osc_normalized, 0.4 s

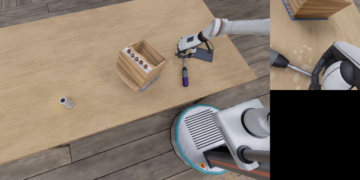R 612 174 12, -9 -18 -98, 51 83 -20, 0, tips 25 59 154, 27 73 157, 9 62 96, -14 59 86, -31 57 78. Base. Camera 198 706 838, 32 -14 -94, -32 -95 3

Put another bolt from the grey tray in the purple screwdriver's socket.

[-0.002, -0.008, 0.001, -0.252, 0.076, 0.012, 1.00, 0.000, 0.000, 0.000, 0.000, 0.000, 0.000, 0.000, 0.000, 0.000, 0.000, 0.000, 0.000, 0.000, 0.000, 0.000, 0.000, 0.000, 0.000]
